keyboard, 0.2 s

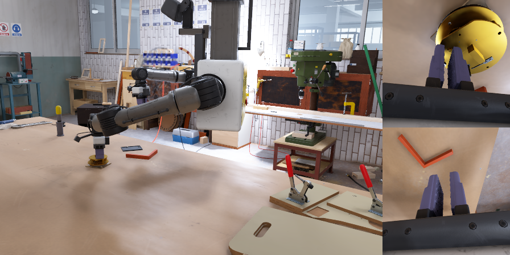R -270 293 1849, 7 100 -4, 53 0 85, 14. L -437 496 1553, 0 100 0, -26 0 97, 10. Base. Camera 557, 0 22 98, 100 -1 0

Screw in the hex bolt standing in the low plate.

L> r2 z10
